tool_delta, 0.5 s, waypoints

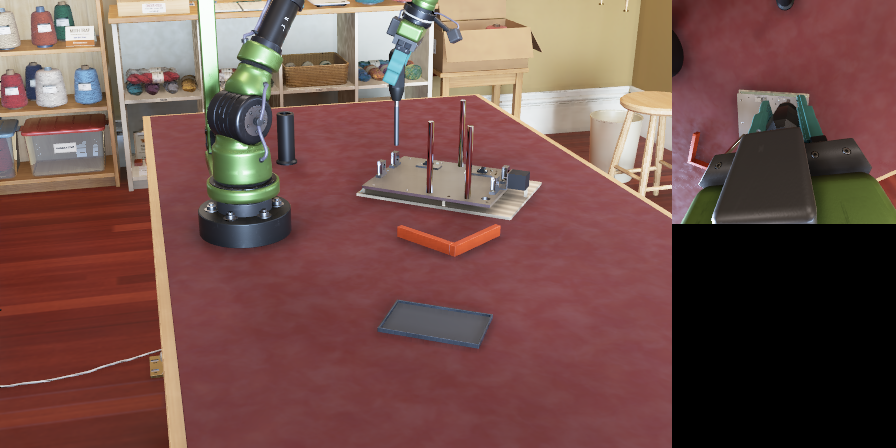R 114 401 1843, -37 93 8, 24 1 97, 37. Camera 617, 0 37 93, 100 1 0

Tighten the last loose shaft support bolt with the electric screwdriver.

R490499512500500500484
